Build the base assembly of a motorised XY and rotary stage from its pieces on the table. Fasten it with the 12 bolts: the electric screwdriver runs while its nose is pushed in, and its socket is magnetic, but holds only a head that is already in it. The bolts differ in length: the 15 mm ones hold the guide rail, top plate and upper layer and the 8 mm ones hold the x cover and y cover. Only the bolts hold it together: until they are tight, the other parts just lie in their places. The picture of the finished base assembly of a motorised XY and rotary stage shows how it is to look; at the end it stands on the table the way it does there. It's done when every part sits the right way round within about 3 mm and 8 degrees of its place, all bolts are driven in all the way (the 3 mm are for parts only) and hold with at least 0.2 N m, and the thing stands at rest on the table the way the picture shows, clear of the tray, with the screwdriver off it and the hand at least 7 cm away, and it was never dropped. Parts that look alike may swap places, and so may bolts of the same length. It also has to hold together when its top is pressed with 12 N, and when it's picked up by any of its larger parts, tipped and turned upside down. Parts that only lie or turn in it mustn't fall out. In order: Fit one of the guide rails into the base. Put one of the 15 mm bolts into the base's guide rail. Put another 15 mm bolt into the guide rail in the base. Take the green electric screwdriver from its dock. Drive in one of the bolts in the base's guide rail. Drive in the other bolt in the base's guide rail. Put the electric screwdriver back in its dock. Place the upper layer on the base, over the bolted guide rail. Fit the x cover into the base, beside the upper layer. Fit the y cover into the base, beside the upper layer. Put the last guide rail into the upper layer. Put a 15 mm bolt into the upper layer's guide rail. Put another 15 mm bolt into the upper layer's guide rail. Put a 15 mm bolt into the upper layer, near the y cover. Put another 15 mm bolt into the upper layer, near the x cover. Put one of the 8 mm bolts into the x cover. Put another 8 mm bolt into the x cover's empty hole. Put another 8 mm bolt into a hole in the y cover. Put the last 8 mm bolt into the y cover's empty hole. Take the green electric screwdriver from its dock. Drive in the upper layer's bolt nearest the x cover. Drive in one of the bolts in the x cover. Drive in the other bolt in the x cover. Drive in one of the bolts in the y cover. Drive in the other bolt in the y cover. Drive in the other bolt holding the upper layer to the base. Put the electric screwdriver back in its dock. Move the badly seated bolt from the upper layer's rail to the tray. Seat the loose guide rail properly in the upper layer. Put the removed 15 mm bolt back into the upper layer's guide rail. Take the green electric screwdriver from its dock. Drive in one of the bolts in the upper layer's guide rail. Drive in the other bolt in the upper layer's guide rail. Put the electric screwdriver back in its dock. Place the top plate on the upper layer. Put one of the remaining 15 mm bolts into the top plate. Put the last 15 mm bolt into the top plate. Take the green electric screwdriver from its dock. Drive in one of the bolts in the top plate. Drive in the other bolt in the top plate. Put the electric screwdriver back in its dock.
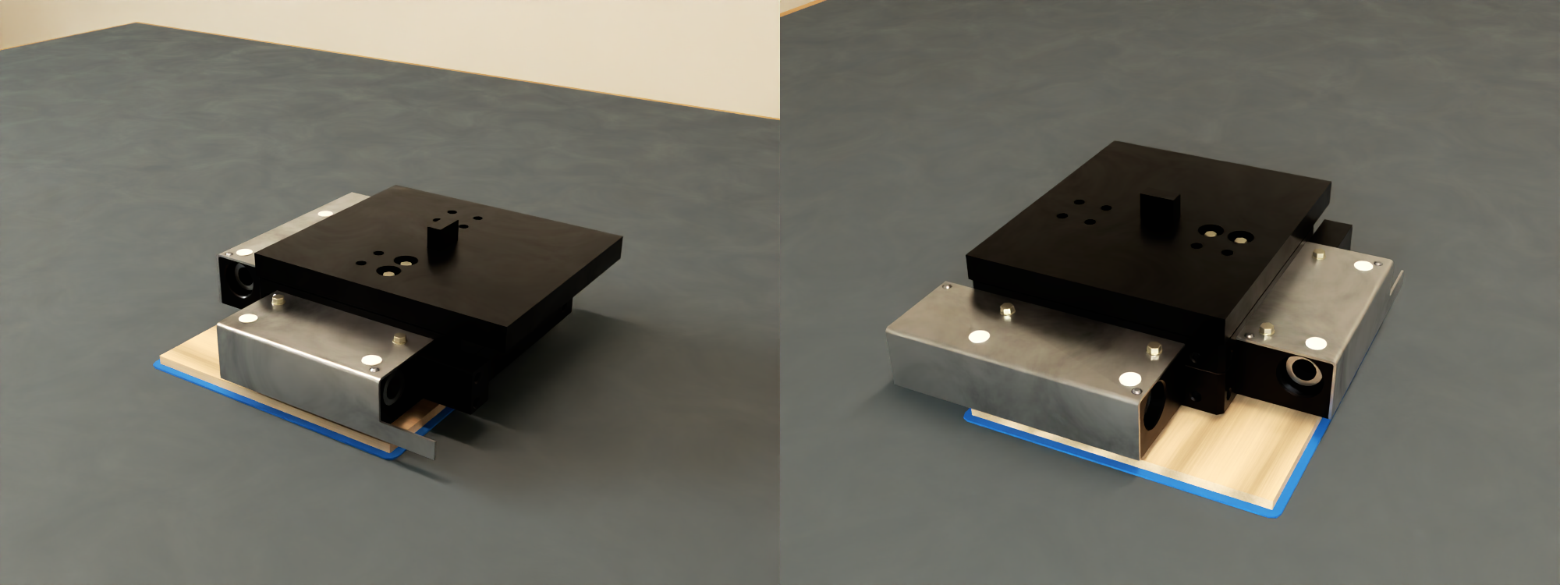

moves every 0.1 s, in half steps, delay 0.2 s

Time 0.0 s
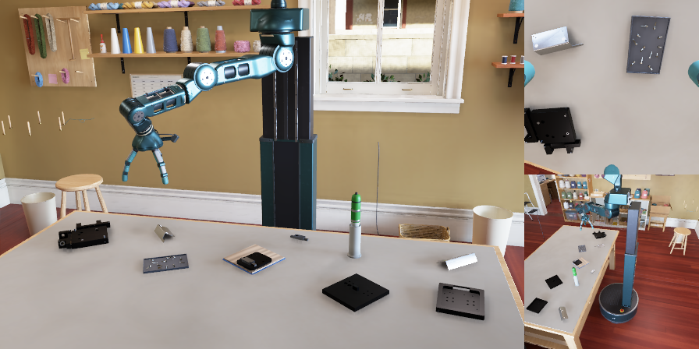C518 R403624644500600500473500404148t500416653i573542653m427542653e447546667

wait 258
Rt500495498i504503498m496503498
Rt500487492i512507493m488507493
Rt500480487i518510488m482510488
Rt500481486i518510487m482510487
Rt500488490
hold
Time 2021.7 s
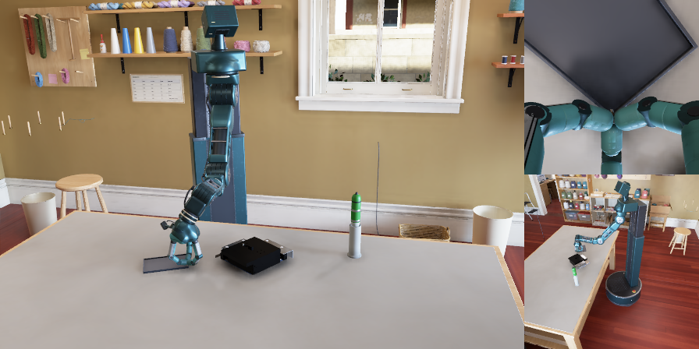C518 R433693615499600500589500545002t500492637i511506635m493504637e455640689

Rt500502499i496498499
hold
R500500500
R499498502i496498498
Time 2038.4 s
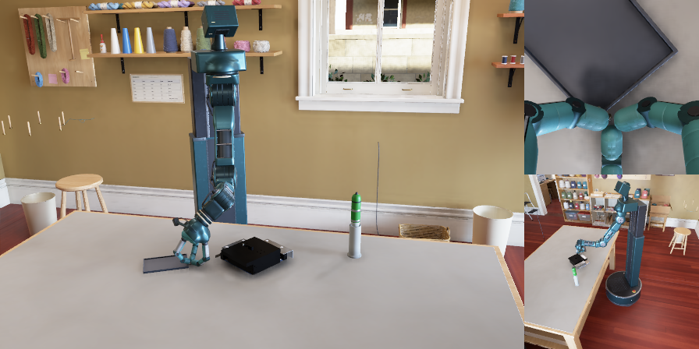C518 R435695619478597496586521547006t500488635i510506634m491505635e462645696

R511498510505500472500t500501500i499499500
R511498510503500480500
R514500509502500488500m501500500
R514502509500500494500t500501500
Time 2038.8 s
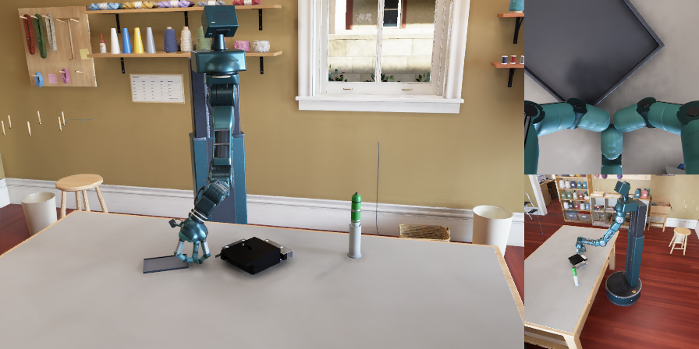C518 R438695622496600500588504547004t500489635i509505634m491505635e459645696

R514500509
R513500511i499500500m501499500
R515500512
R515500512
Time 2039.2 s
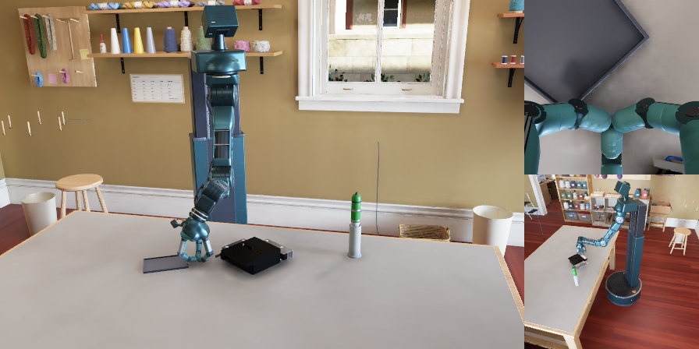C518 R441695623500600499588500547003t500490635i509505634m492505635e459646697

R514500509t500501500i499499500
R509502505
hold
Rt500499500i501500500m499500500
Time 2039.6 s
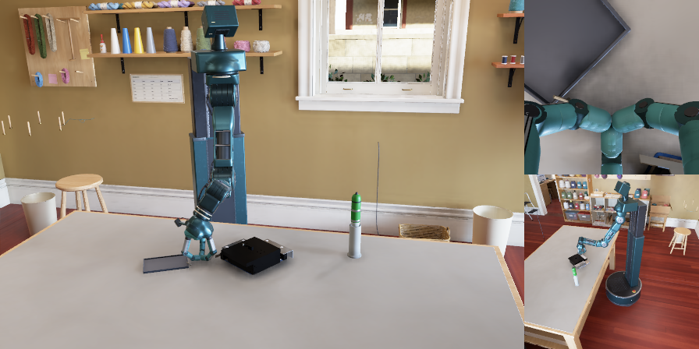C518 R444695625500600499588500547002t500490635i508505635m493504635e460647699

Rt500497501i502501501m497502501
Rt500496502i504502502m496503502
Rt500496501
hold
Ri502501500m498501500
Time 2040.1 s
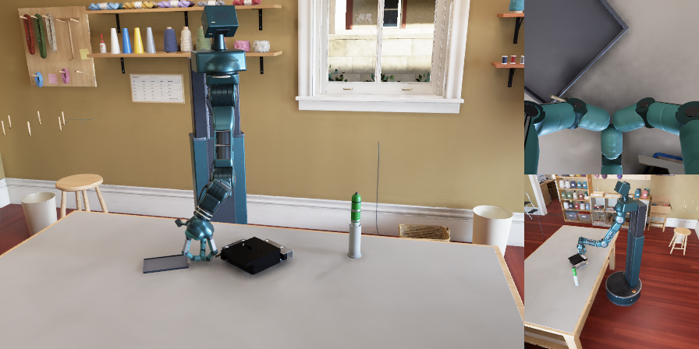C518 R444695626500600500588500547006t500488636i510506635m490506636e460647700

R500496500
R499490502t500498500i502501500m498501500
R499482502t500493500i506504500m494504500
R501480503t500493500i507504500m494504500
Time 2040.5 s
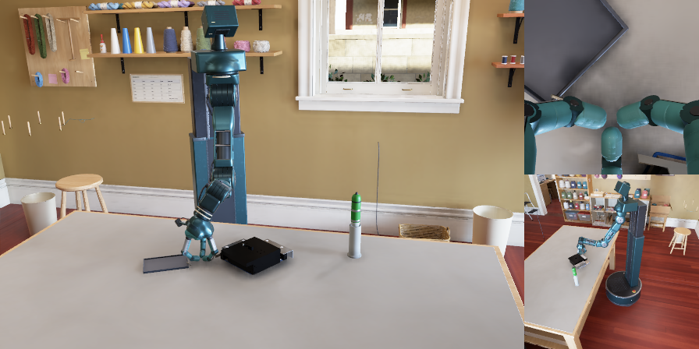C518 R444695626500600500588500547012t500486636i513507636m487507636e460647699

R501484498i505503500
Rt500498500
R500498500
hold
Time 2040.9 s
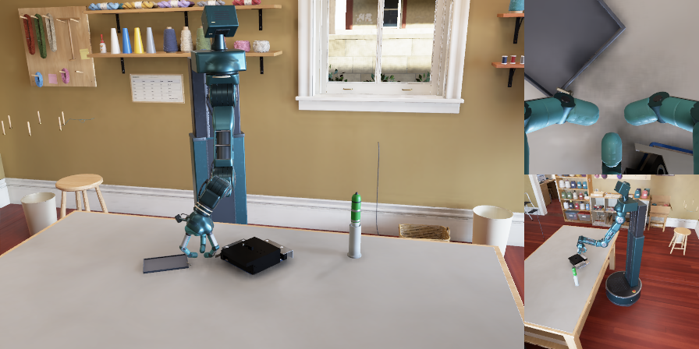C518 R444691626500600499588500547026t500478636i519511636m482511637e460647699

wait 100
Rt500499500m499500500
R500490500t500497500i502501500m498501500
R498474499t500499500i501500500m499500500
R482466504503492503500t500495500i505503500m495503500
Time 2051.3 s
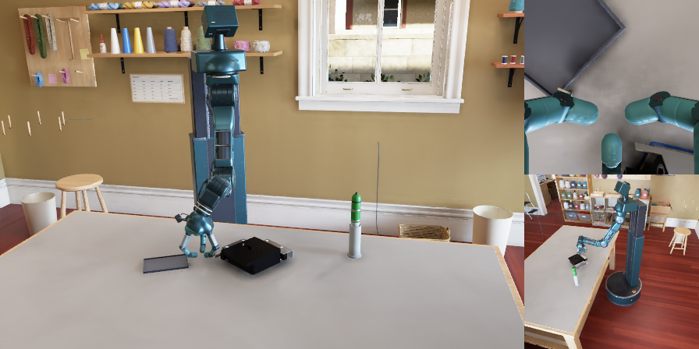C518 R444691626500600500588500547028t500478636i519511636m481511637e460647699

R459470509506484506500t500499500i501501500m499501500
R440480513509476512500t500495500i505503500m495503500
R431486514508474513500t500498501i501500500m499500500
R438496514509476512500t500494500i505503500m495503500
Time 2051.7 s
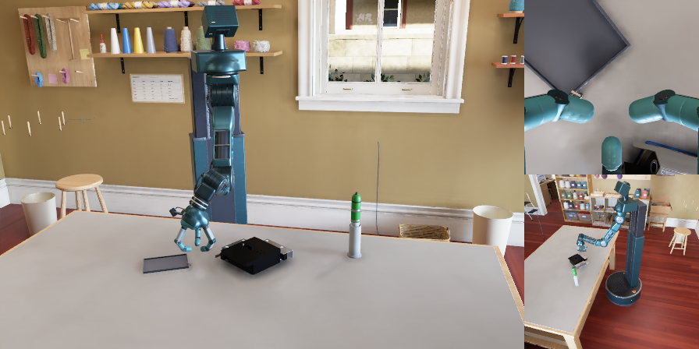C518 R439685627497600502584501554035t500474636i522513636m478513637e459647698

R449506512507480509500t500492505i509505507m491505507
R470518507504488506500t500490510i510506510m490506510
R488528504t500492510i508504509
R497522501t500494506
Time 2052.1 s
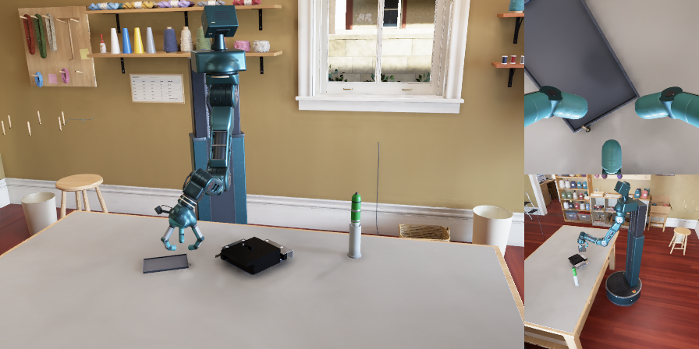C518 R427685630489599507574504567051t500466639i529517640m471517641e455647700

R500510500t500496503
Rt500499500
Rt500499500
Rt500502499
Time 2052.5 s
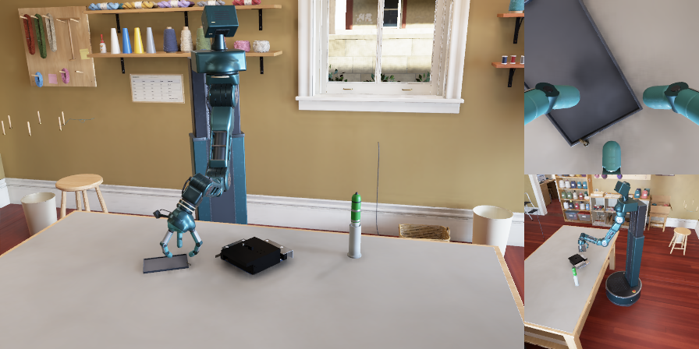C518 R426689630488599507574504567065t500458648i535520647m465520647e454648701

hold
Rt500501499
hold
hold
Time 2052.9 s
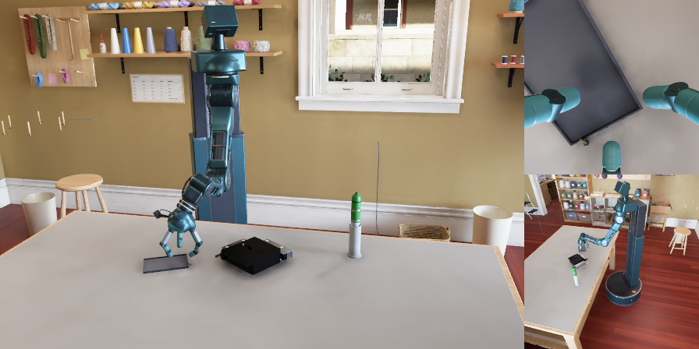C518 R426689630488599507574504567063t500460647i535520647m465520647e454648701

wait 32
R500504500
R500514500
R499522502
R496522501
R490516499
R482508496
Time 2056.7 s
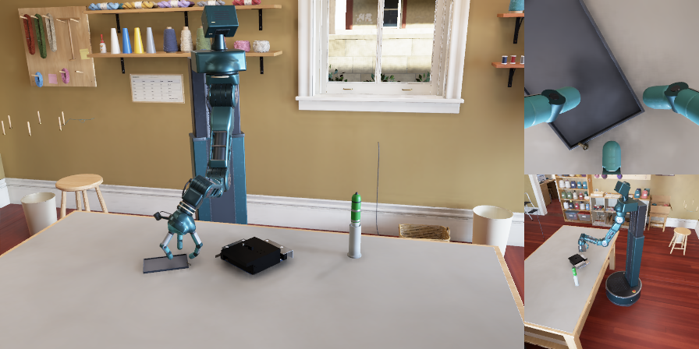C518 R426691630488599507574504567064t500460647i535520647m465520647e454648702

R477502494
R472500495
R469502491
R465502490m506497500
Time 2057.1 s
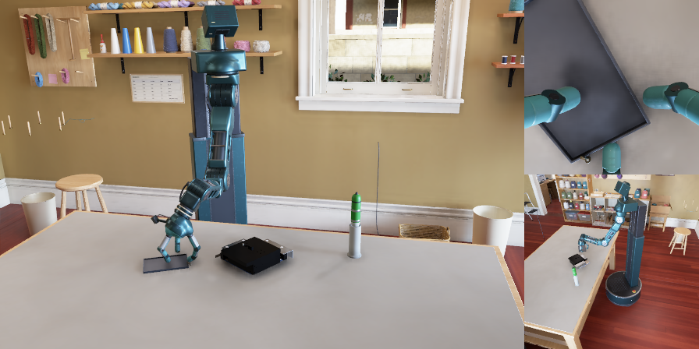C518 R423693630489599507574504567066t500460647i535520647m463521647e453648701

R463502489m509495500
R463500489m513492500
R470496494m517490499
R480488497m522488498
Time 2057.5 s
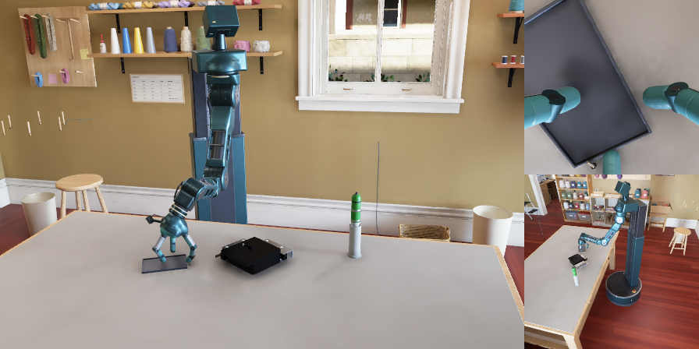C518 R419692629490599506573503568073t500460647i535520647m454527647e451647700

R488486498m525486497
R492488499m526485495
R497492501m517490496
Rm497502500
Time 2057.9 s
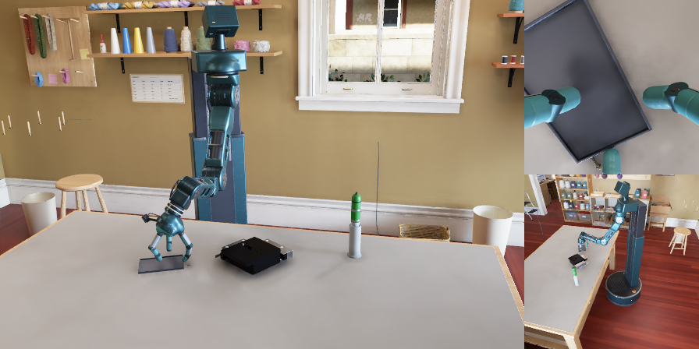C518 R417690628489599507573503568068t500460647i535520647m460523649e450646699

Rm490506502
hold
hold
hold
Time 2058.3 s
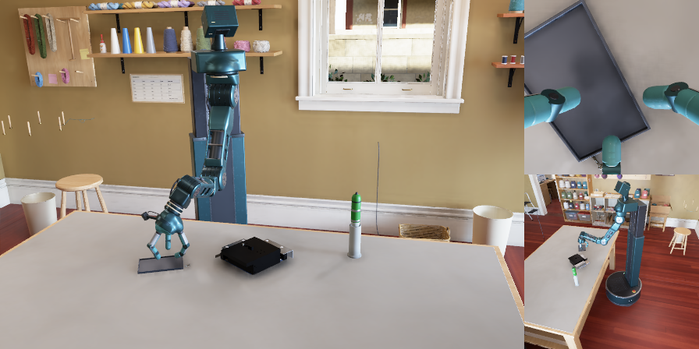C518 R416689628488599507574504567060t500460647i535520647m471517646e450646699

R500500500
R500500500
hold
hold
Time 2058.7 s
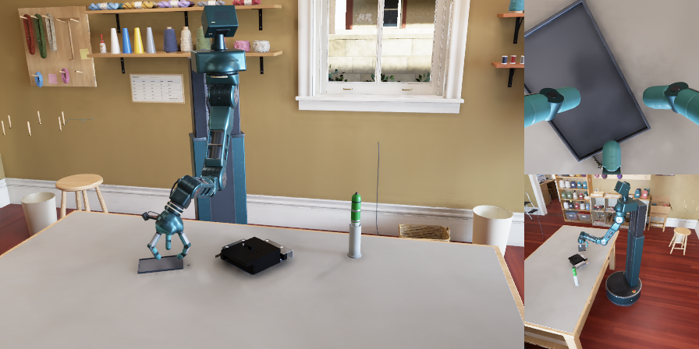C518 R416690628488599507574504567063t500460647i535520647m466520647e450646699

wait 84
R503494499t500502498i498499498m501500498
R508482496497504501500
R519476490495512502500t500504494i496498494m503498494
R533486484490522503500t500504494i496498493m504498493
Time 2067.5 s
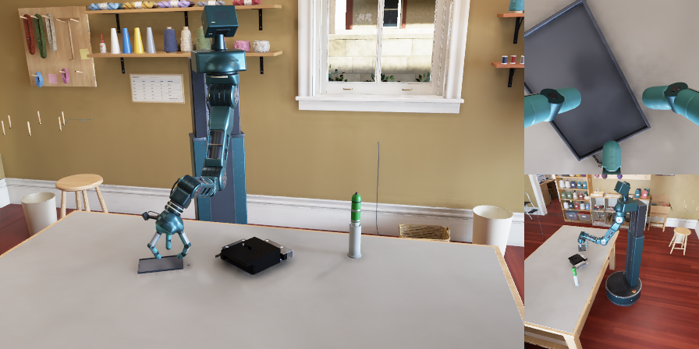C518 R416689628488599507574504567061t500461646i534520646m466519646e450646699

R546498478486530504500t500507492i493496492m507496492
R553506476485534505500t500509495i492495495m509495495
R554508474485536507500i490495498
R551510475485534505500t500505499i491495499m509495499
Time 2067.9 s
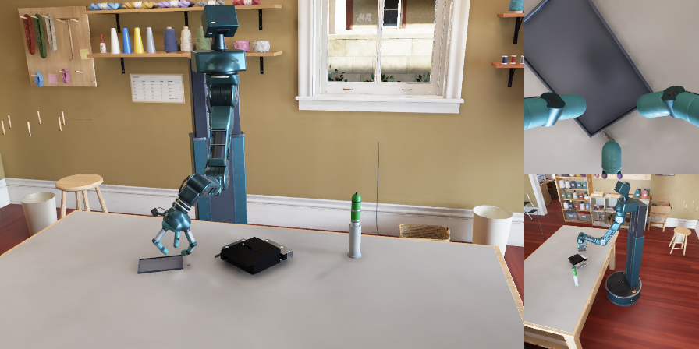C518 R423686624486599501584511553047t500468638i527516638m472516637e454646697

R541516478486528504500t500504500i495497500m504498500
R528528487490518503500t500504500i495497499m504498500
R515530493496510501500t500506500i497498500m504498500
R505518498
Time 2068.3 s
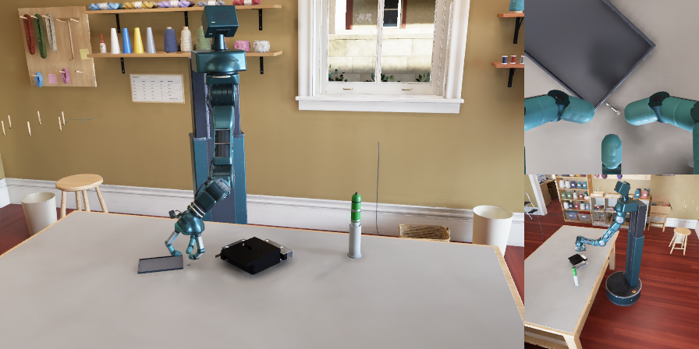C518 R433689619482598494593519532029t500475636i518511637m480511636e459644694

R501506498500500500500t500504500
Rt500501499i497498498m503498498
Rt500504497i493496495m507496496
Rt500507496i490494493m510494493
